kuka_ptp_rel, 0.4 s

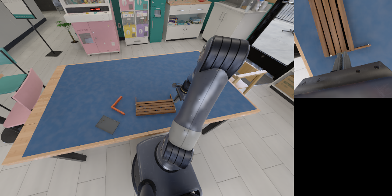R joints 35 36 99 18 54 -133, 401 -171 61, 3 29 -96, 100 -8 1, 6. Torso joints 430. Base. Camera 13 137 687, 59 -12 -80, -20 -98 0

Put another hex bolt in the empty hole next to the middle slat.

PTP_REL {A1 0.05, A2 0.90, A3 0.37, A4 0.29, A5 -1.20, A6 -0.54}
GRIP(5.2)
